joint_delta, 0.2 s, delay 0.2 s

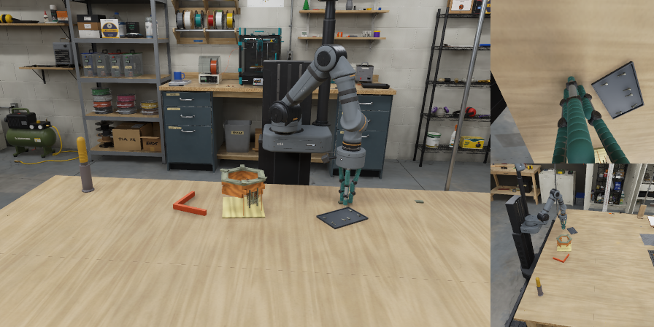R joints 4 -57 33 127 -6 23 -87, 399 227 14, 0 0 -100, 72 69 0, 19. Torso joints 679. Base. Camera 1678 -31 595, -94 -9 -33, -10 100 0

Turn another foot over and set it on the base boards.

R518538417501476594543494 B500500500
